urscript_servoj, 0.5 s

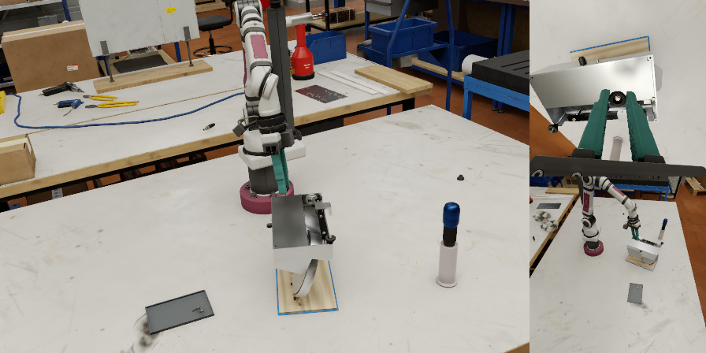R joints 15 5 116 -9 57 -85, 348 -74 231, 20 2 -98, -77 62 -14, 21. Camera 1382 -471 818, -85 29 -45, 37 92 -10
servoj([0.2601, 0.0804, 2.0263, -0.1646, 0.9910, -1.4867])
rq_move(188)

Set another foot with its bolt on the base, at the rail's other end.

servoj([0.0135, 0.1156, 1.9940, -0.2041, 1.1293, -1.3101])
rq_move(255)
